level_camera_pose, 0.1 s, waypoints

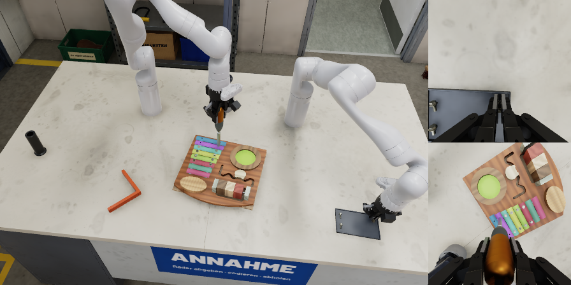R 20 894 917, 2 100 -1, -72 1 -69, 34. L 567 1073 598, 3 98 19, 99 0 -15, 4. Camera 1103, 0 75 66, 100 0 0
R505723479502600499428501431034 L642768400503598519599500485004

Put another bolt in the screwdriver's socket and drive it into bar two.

R505723479500600500427500431000 L642759400503598519599500485000
